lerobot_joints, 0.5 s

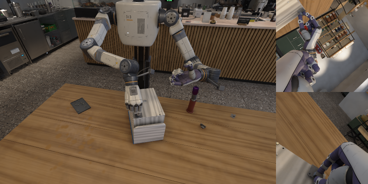R joints 69 1 -79 67 39 -62 48, 645 123 217, 2 3 -100, 93 38 3, 0, tips 16 38 123, 16 58 124, 6 45 66, -10 42 59, -21 40 53. L joints 11 34 9 94 126 -66 111, 559 282 423, 35 -58 74, -28 68 67, 33, tips 15 -14 109, 15 -80 110, 7 -44 74, -10 -40 66, -21 -39 59. Torso joints 792. Base. Camera 1102 227 712, -77 -17 -62, -21 98 0
{"right_j1.pos": 68.7, "right_j2.pos": 1.2, "right_j3.pos": -78.9, "right_j4.pos": 66.5, "right_j5.pos": 39.4, "right_j6.pos": -61.9, "right_j7.pos": 48.0, "right_grip.pos": 0, "right_thumb_x.pos": 15.6, "right_thumb_y.pos": 38.3, "right_thumb_z.pos": 123.5, "right_index_x.pos": 15.9, "right_index_y.pos": 58.0, "right_index_z.pos": 124.4, "right_middle_x.pos": 6.3, "right_middle_y.pos": 44.7, "right_middle_z.pos": 65.7, "right_ring_x.pos": -9.8, "right_ring_y.pos": 41.8, "right_ring_z.pos": 58.7, "right_little_x.pos": -21.2, "right_little_y.pos": 40.4, "right_little_z.pos": 53.3, "left_j1.pos": 11.0, "left_j2.pos": 34.0, "left_j3.pos": 9.3, "left_j4.pos": 93.9, "left_j5.pos": 126.2, "left_j6.pos": -66.2, "left_j7.pos": 111.1, "left_grip.pos": 35, "left_thumb_x.pos": 15.1, "left_thumb_y.pos": -13.8, "left_thumb_z.pos": 109.2, "left_index_x.pos": 15.2, "left_index_y.pos": -80.4, "left_index_z.pos": 110.1, "left_middle_x.pos": 6.6, "left_middle_y.pos": -43.7, "left_middle_z.pos": 74.1, "left_ring_x.pos": -9.8, "left_ring_y.pos": -40.0, "left_ring_z.pos": 65.7, "left_little_x.pos": -20.8, "left_little_y.pos": -38.8, "left_little_z.pos": 59.4, "t1.pos": 791.7, "forward.pos": 0.0, "left.pos": 0.0, "turn_left.pos": 0.0}

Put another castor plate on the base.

{"right_j1.pos": 67.9, "right_j2.pos": 1.1, "right_j3.pos": -79.0, "right_j4.pos": 65.7, "right_j5.pos": 38.7, "right_j6.pos": -60.6, "right_j7.pos": 48.3, "right_grip.pos": 0, "right_thumb_x.pos": 15.7, "right_thumb_y.pos": 40.2, "right_thumb_z.pos": 122.6, "right_index_x.pos": 16.1, "right_index_y.pos": 55.1, "right_index_z.pos": 123.5, "right_middle_x.pos": 6.2, "right_middle_y.pos": 44.7, "right_middle_z.pos": 65.6, "right_ring_x.pos": -9.9, "right_ring_y.pos": 42.0, "right_ring_z.pos": 58.4, "right_little_x.pos": -20.9, "right_little_y.pos": 40.4, "right_little_z.pos": 53.3, "left_j1.pos": 11.1, "left_j2.pos": 34.0, "left_j3.pos": 9.2, "left_j4.pos": 93.8, "left_j5.pos": 126.2, "left_j6.pos": -66.3, "left_j7.pos": 111.1, "left_grip.pos": 35, "left_thumb_x.pos": 15.1, "left_thumb_y.pos": -13.6, "left_thumb_z.pos": 108.8, "left_index_x.pos": 15.3, "left_index_y.pos": -80.5, "left_index_z.pos": 110.1, "left_middle_x.pos": 6.6, "left_middle_y.pos": -43.9, "left_middle_z.pos": 73.6, "left_ring_x.pos": -9.9, "left_ring_y.pos": -40.2, "left_ring_z.pos": 65.0, "left_little_x.pos": -20.7, "left_little_y.pos": -38.8, "left_little_z.pos": 59.4, "t1.pos": 791.7, "forward.pos": 0.0, "left.pos": -0.1, "turn_left.pos": 0.0}
